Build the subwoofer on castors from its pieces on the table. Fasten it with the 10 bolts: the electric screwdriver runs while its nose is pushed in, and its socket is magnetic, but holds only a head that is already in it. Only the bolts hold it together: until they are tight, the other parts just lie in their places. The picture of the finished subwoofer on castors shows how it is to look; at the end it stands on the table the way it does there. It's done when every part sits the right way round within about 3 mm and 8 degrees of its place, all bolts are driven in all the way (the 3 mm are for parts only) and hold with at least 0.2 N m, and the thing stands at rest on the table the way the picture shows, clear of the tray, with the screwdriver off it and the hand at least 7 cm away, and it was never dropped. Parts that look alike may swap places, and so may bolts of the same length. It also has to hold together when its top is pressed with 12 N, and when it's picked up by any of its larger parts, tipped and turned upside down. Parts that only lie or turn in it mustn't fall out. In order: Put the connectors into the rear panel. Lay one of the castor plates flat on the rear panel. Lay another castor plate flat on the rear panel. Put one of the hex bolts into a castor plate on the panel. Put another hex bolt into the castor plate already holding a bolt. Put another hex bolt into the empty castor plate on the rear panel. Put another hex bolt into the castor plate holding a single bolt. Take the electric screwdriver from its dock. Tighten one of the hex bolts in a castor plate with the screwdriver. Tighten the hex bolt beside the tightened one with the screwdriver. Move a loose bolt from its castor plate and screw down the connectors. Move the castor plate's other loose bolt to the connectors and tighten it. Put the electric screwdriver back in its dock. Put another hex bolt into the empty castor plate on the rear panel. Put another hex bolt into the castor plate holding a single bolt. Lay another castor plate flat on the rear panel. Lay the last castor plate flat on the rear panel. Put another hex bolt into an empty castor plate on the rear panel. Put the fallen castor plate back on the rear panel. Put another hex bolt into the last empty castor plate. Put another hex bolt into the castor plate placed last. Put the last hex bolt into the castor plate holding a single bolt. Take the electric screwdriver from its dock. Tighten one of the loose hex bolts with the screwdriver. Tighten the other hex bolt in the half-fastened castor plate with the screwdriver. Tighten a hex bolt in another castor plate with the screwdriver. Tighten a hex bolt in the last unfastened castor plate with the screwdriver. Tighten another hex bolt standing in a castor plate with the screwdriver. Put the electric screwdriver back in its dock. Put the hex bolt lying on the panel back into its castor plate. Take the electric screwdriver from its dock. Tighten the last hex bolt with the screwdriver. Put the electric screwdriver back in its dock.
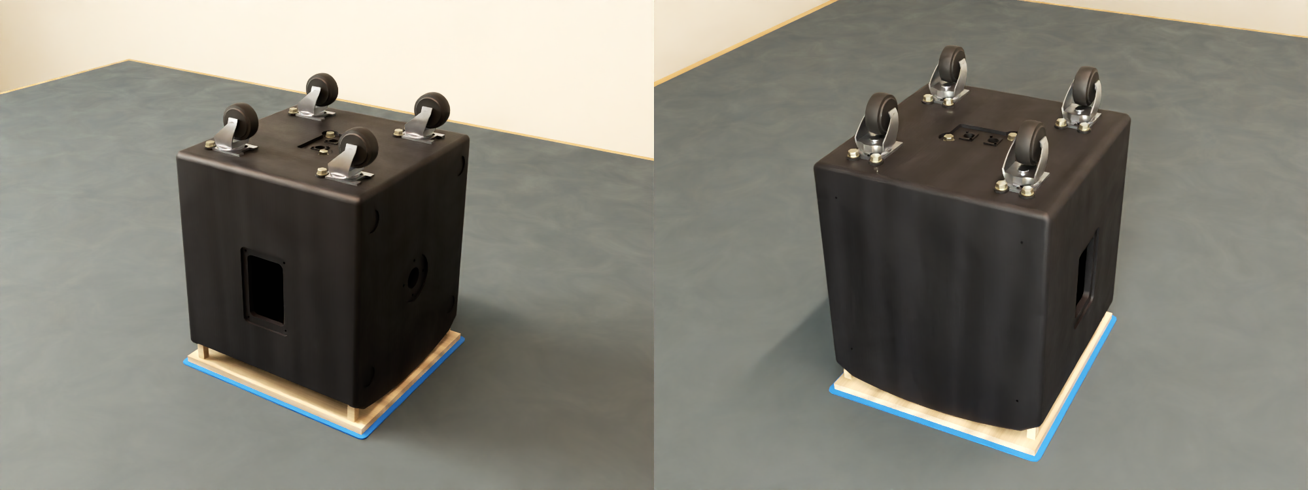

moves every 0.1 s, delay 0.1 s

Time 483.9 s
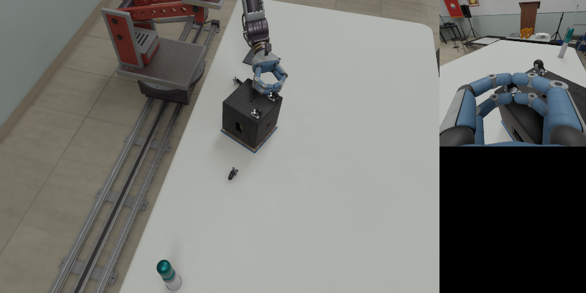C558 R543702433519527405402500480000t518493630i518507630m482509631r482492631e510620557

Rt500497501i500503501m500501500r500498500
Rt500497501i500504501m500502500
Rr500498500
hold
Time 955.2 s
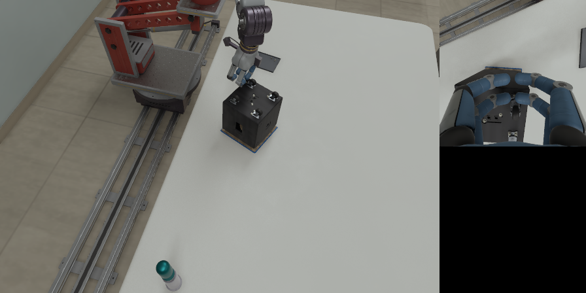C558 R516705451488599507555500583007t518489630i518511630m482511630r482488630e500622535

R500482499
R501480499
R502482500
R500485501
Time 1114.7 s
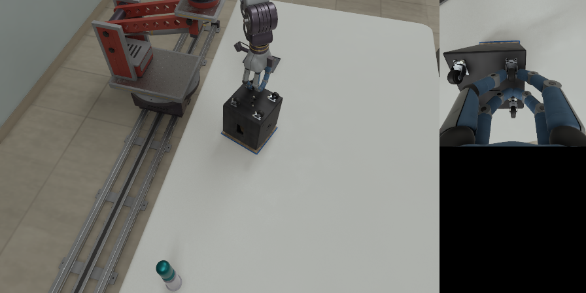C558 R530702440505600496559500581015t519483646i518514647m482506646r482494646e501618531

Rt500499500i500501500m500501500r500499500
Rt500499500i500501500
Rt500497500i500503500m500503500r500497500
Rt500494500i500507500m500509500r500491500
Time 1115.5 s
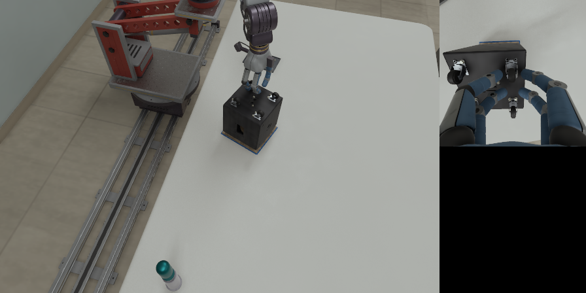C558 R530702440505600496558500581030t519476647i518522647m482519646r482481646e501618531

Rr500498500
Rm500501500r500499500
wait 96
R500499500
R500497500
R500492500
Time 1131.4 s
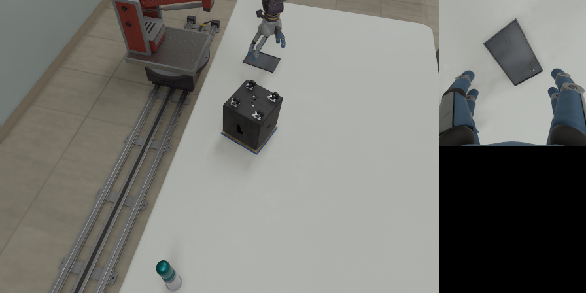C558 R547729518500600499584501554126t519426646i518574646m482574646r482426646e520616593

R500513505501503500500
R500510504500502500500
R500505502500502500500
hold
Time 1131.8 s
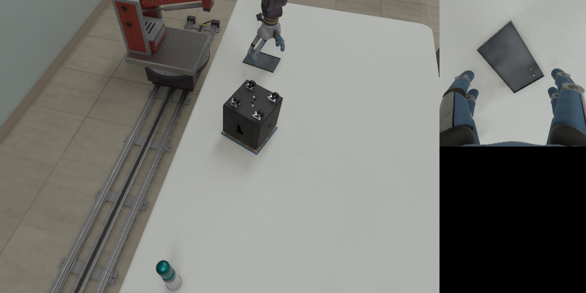C558 R547734520500600499586500550126t519426646i518574646m482574646r482426646e520617592

hold
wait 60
R500498500
R500494500
R500487500
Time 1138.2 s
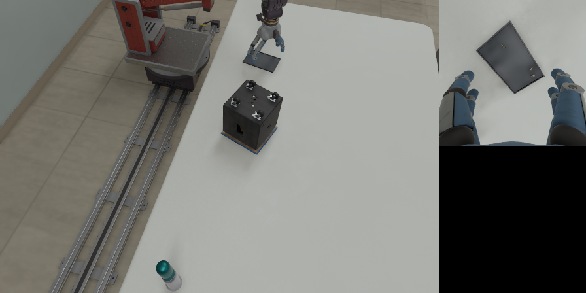C558 R547734520500600500587500550126t519426646i518574646m482574646r482426646e520617592

R499479500
R499470501
R499463500
R500457499
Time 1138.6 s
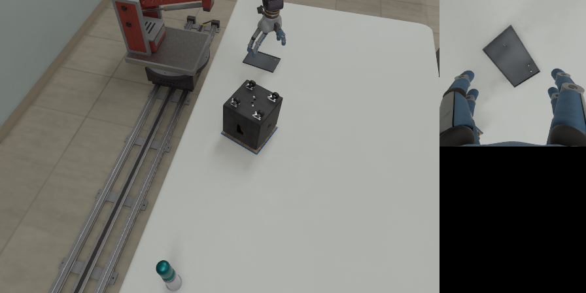C558 R547724520500600500587500550126t519426646i518574646m482574646r482426646e519614595

R500454499
R501455500
R501461500
R501470500
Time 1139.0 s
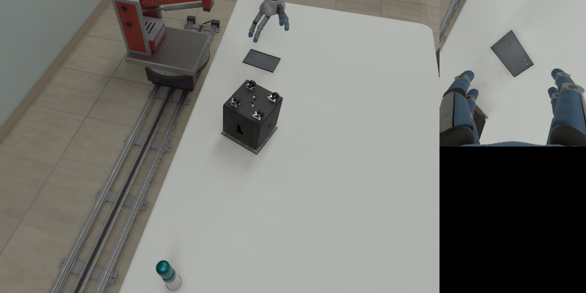C558 R547706520500600499587500549126t519426646i518574646m482574646r482426646e517607601

R500479500
R500487500
hold
hold
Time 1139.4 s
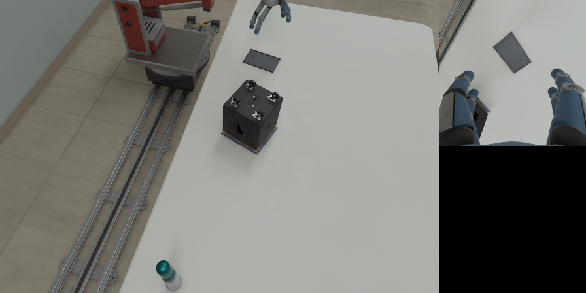C558 R547697520500600500587500549126t519426646i518574646m482574646r482426646e516604604

hold
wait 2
B500498500
B500490500
B500477500
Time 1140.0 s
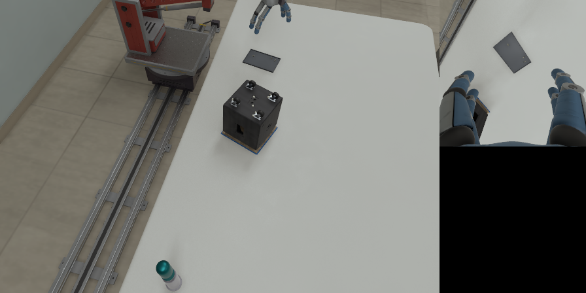C558 R547697520500600500587500549126t519426646i518574646m482574646r482426646e516604603

B501463499
B501451499
B500443499
B500437499
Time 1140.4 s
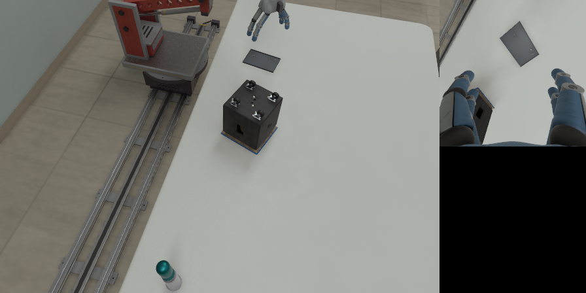C558 R544698506500600500587500549126t519426646i518574646m482574646r482426646e513604590

B501435499
B501436499
B501441500
B501449500
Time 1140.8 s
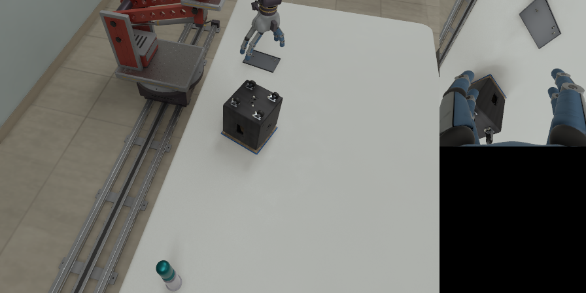C558 R536698480500600500587500549126t519426646i518574646m482574646r482426646e506604564

B501459500
B500472499
B500485499
hold
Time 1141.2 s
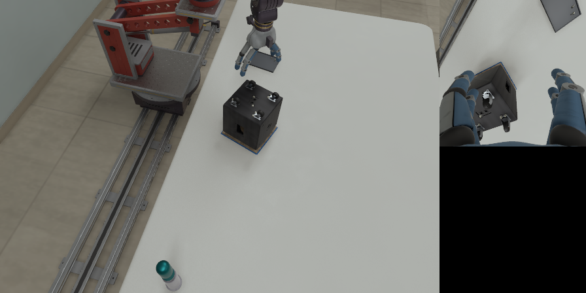C558 R532698462500600500587500549126t519426646i518574646m482574646r482426646e501604546

hold
hold
hold
hold
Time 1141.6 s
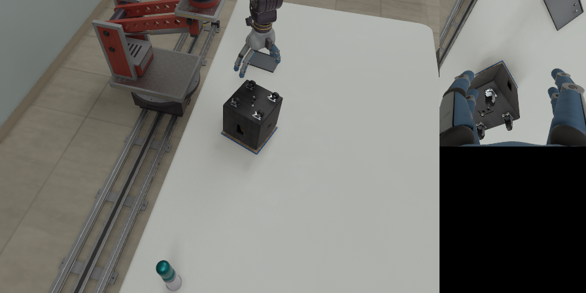C558 R531698461500600500587500549126t519426646i518574646m482574646r482426646e501604545

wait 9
R500501501500501500500t500503500i500497500m500497500r500504500
R500503506501504500500t500507500i500493500m500493500r500507500
R501506512501510500500t500510500i500491500m500490500r500510500
R503511520502517500500t500511500i500490500m500490500r500510500
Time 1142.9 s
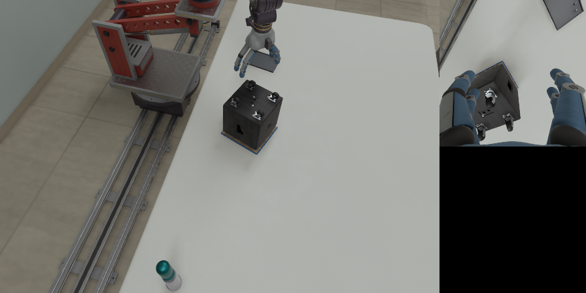C558 R531698462500600500588500547126t519429646i518571647m482571647r482430646e501604546

R505515528503524499500t500509500i500490500m500490500r500510500
R506518533504529499500t500507500i500489500m500489500r500511500
R506519535505532499500t500505500i500489500m500489500r500511500
R507521535505533499500t500505500i500488500m500488500r500512500
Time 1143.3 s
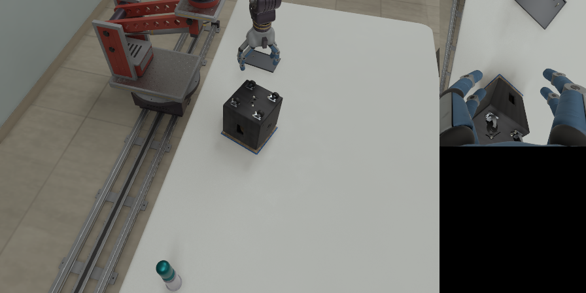C558 R533704473502600504599498516101t519442647i518558647m482558647r482442646e501601550

R507520535505533499500t500506500i500488499m500488499r500512498
R507520535505533499500t500507500i500488494m500488494r500512493
R506519534505533499500t500508500i500488490m500488489r500511489
R505519532505533499500t500508498i500489486m500489486r500511486
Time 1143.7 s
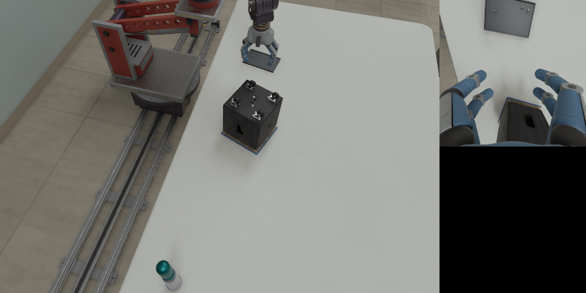C558 R536713488506599509595497469079t519449647i518543645m482543645r482458644e501597554

R504519531505533499500t500509494i500490489m500490489r500510490
R504519532505533499500t500509491i500490493m500490494r500510494
R505520533505533499500t500509489i500490498m500490498r500510499
R506521533505533499500t500510490i500490500m500490500r500511500
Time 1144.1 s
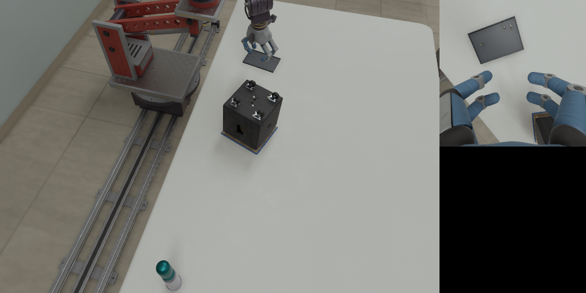C558 R538721501512599511570499428054t519460641i518530631m482529631r482471631e501595558

R505520532505532499500t500510493i500489500m500489500r500512500
R504521531504532499500t500508496i500489500m500489500r500512500
R502521530504533499500t500506499i500494500m500495500r500505500
R501522531505533499500t500505500i500495500m500495500r500505500
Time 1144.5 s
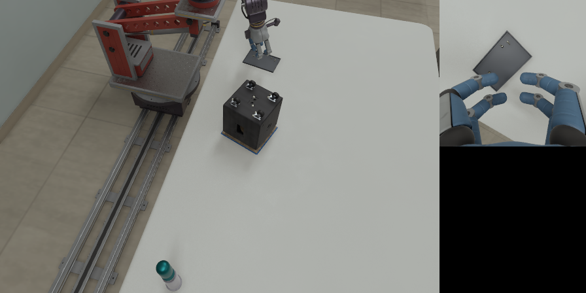C558 R540729515519598510529504404029t519472631i518517631m482517631r482484631e502594561

R500522529505531499500t500507500i500496500m500497500
R501522525504526499500t500509500
R501521519503519499500r500501500
R500519511501512500500t500506500
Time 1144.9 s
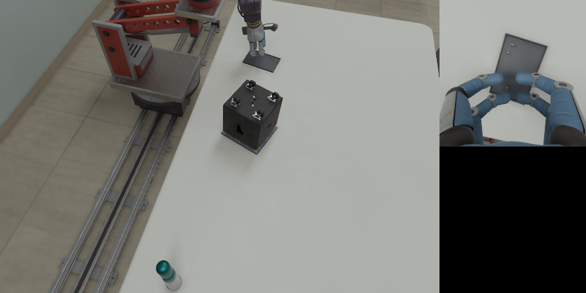C558 R541739527524597507485511402016t519480631i518512631m482512631r482488631e505594561

R499516505500506500500t500505500
R500511502t500502499i500498499m500497499r500502499
R501507500t500504497i500494496m500493496r500507496
Rt500502500i500501500m500500499r500499500
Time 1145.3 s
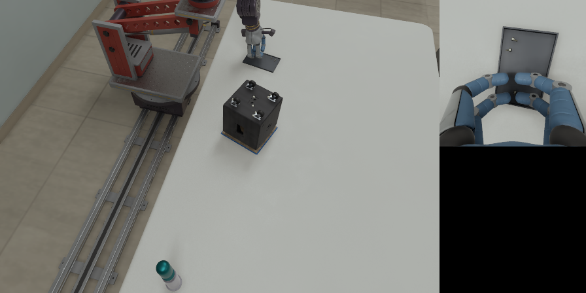C558 R541745530525597505474512404008t519487631i518511631m482512631r482489631e507597558

Ri500502501m500502501r500498501
hold
hold
hold
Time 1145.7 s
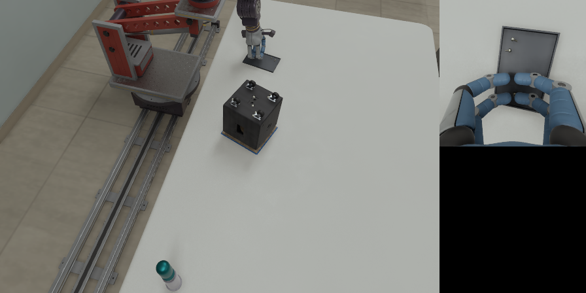C558 R541746530525597505474512404006t519489631i518511631m482511631r482489630e508598557

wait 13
R500502500
R499504500
R499506500501500500500
R499506500
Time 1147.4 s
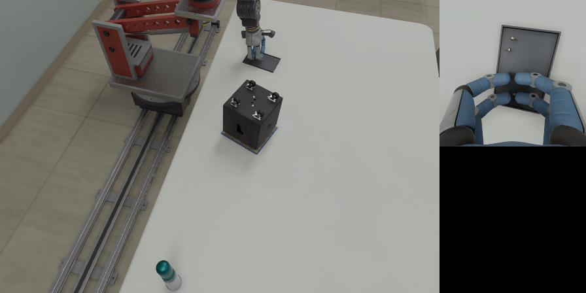C558 R541747530525597505474512404006t519489631i518511631m482511631r482489631e508598556

R500505499
R500504500
R500503500
R500502500
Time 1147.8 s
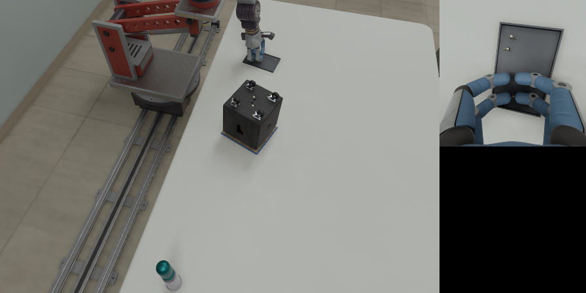C558 R541749530525597506474512404006t519489631i518511631m482511631r482489631e509600555

R500501500
hold
hold
hold
hold
Rm500501501
hold
hold
hold
hold
Rm500502501
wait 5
Rm500502502
R500500500500501500500
R499500499500504500500
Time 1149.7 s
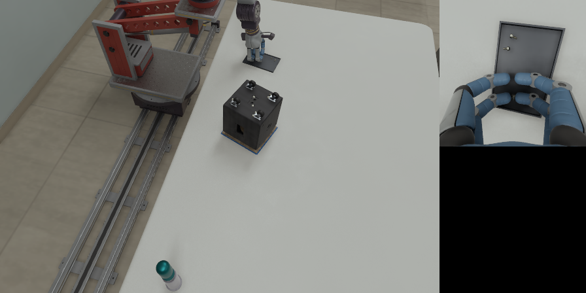C558 R541750530525597506474512404007t519489631i518511631m482511630r482489631e509600554

R499501499500505500500
hold
hold
hold
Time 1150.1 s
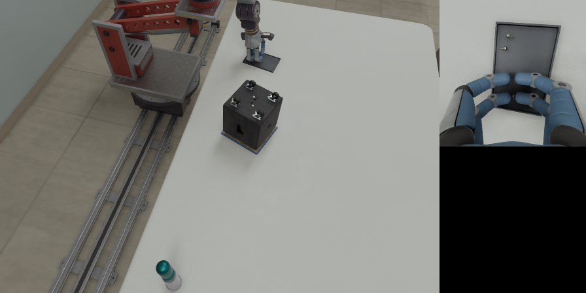C558 R540750529525597505470512406007t519489631i518511631m482511631r482489631e509600555

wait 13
Rt500502500i500498500m500499501r500502500
Rt500505500i500495500m500495500r500505500
Rt500505500
Rt500505500i500495500m500495500r500505500
Rt500500499i500499499m500498499r500502499
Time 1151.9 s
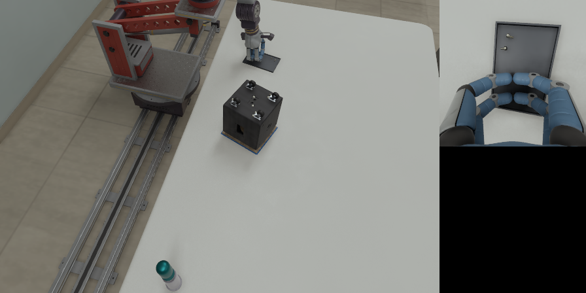C558 R540750529525597505470512406000t519493631i518508631m482509630r482491631e509600554

Ri500499498r500502498
hold
Ri500499499
hold
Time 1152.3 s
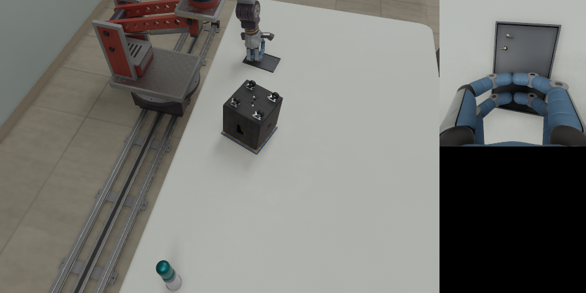C558 R540750529525597505470512406000t519493630i518507630m482509630r482491631e509600554

hold
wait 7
R500499500
R500498500
R500497500
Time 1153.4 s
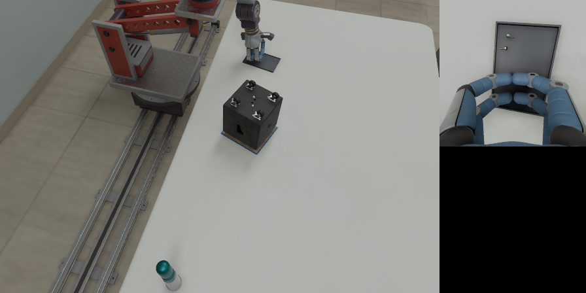C558 R540749529525597505470512405000t519492630i518507630m482509630r482491631e509600555

R500496500
hold
hold
hold
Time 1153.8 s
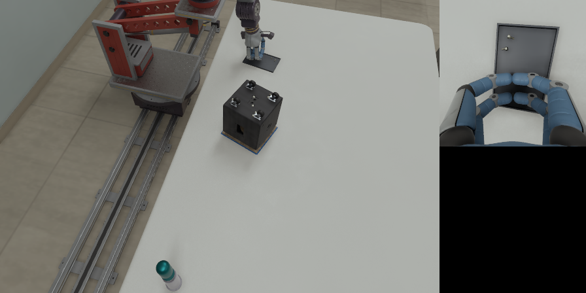C558 R540748529525597505470512405000t519492630i518507630m482509630r482491631e508599556

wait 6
R500501499
R500503499500500501500
R500504500
R501503501
hold
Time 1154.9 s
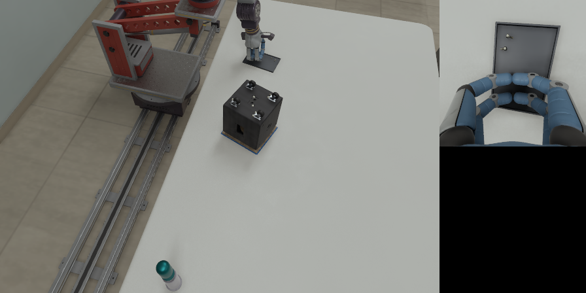C558 R540749529524597505470512406000t519492630i518507630m482509630r482491631e509600555

R500501500
hold
hold
R500500500
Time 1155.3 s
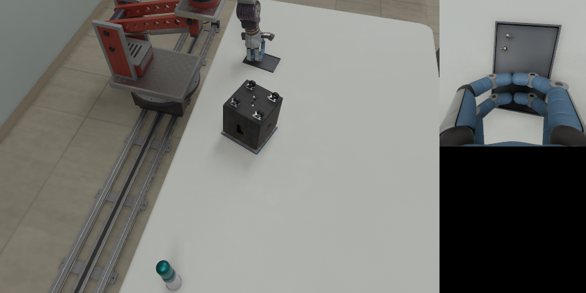C558 R540750529524597505470512406000t519492630i518507630m482509630r482491631e509600555

hold
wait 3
Rt500499500i500501500m500500499r500501499
Rt500497500i500503500m500502500r500499499
Rt500496501i500504501r500498500
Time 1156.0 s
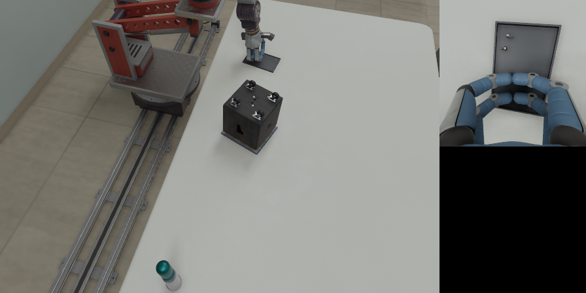C558 R540750529524597505470512405000t519492630i518507630m482509630r482491631e509600555

Rm500502501
hold
Rm500502501r500499500
Ri500501500
hold
Rm500502501
hold
Rm500502501
R500499500
R500495500m500502501
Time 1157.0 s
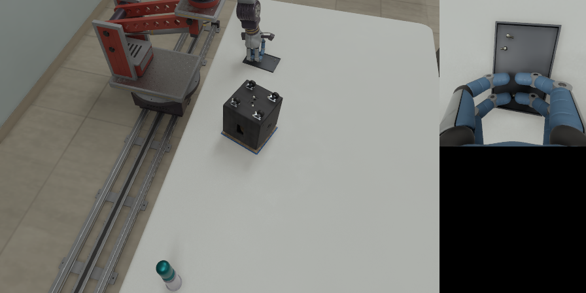C558 R540750529524597505470512406007t519488631i518511631m482511630r482489630e509600555

R500492500
R500491500m500499500
R500492500
hold
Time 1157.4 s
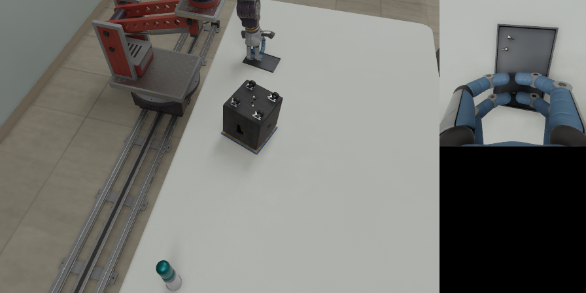C558 R540747529524597505470512406007t519488631i518511631m482512631r482489630e508598557

hold
R500500500
hold
hold
hold
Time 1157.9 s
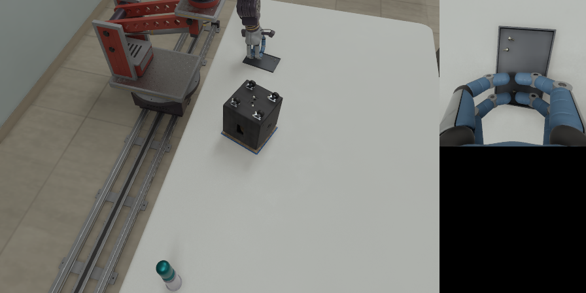C558 R540746529524597505470512405007t519488631i518511631m482511631r482489630e508597558

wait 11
R500502500500505500500
R500504498500512499500
R500506497499516499500
R499507497499516499500
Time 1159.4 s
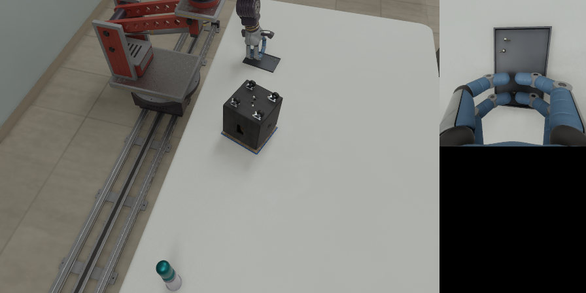C558 R540747529525597502460512409007t519488631i518511631m482511631r482489630e508598557

R499506499500511500500
R500505499500505500500
R501504500
R500503500
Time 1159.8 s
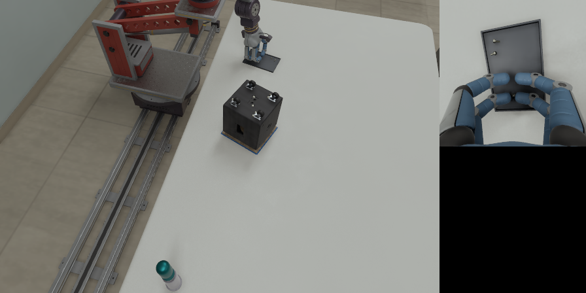C558 R540749528525597498448512415007t519488631i518511631m482511631r482489630e509599556

hold
Rm500501500
hold
hold
hold
Rm500502501
hold
Rm500502502
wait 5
Rm500503502
hold
hold
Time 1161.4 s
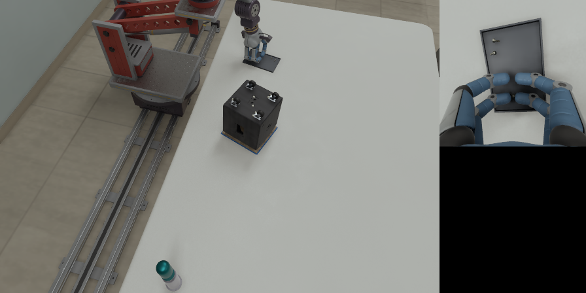C558 R540750528525597498448512415007t519488631i518511631m482511630r482489630e509599556

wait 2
R500500499500501501500
R500500499501502501500m500503503
R501500499501502501500
hold
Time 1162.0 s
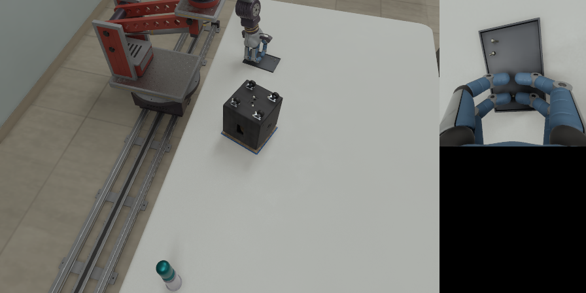C558 R540750528524597498446512416007t519488631i518511631m482512631r482489630e509599556

hold
hold
hold
Rm500502501
hold
hold
hold
hold
Rm500502501
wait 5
Rt500501500m500501501
Rt500504499i500496500m500496500r500504500
Rt500505499i500495500m500495500r500505500
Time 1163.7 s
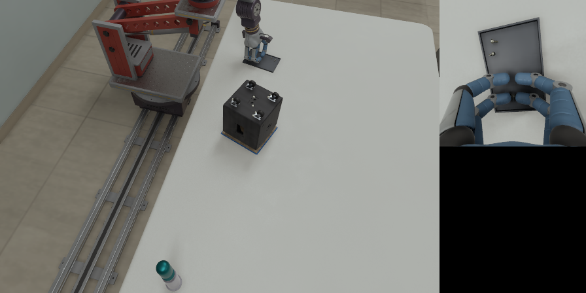C558 R540750528524597498446512417007t519488631i518511631m482512631r482489630e510599556

Rt500505500i500495500m500495500
Rt500504500i500495500r500500501
Rt500499500i500499499m500498499r500502499
R500501500t500499499i500498498m500497498r500503498
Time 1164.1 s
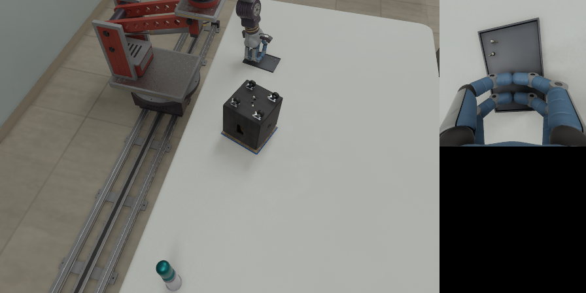C558 R540750528524597498446512417000t519494631i518507631m482509631r482491631e510599556

hold
hold
hold
hold
hold
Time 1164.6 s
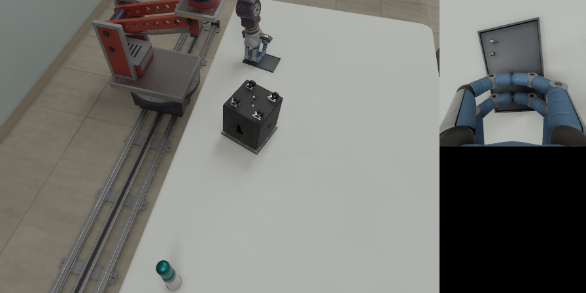C558 R540750528524597498446512417000t519492630i518506630m482509631r482491631e510599556

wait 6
Rt500499500i500501500m500499499r500502499
Rt500498500i500503500m500501499r500499499
Rt500497501i500505501m500503500r500498500
Rr500497500
Rt500498500i500503500
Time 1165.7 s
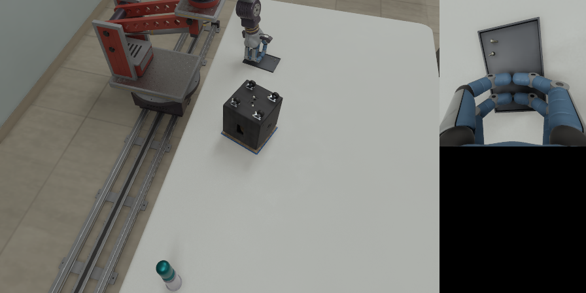C558 R540750528524597498446512417002t519490630i518509630m482510630r482490630e510599556

Rm500502501
hold
Rm500502501
hold
hold
Rm500502501
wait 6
Rm500502502
hold
hold
hold
hold
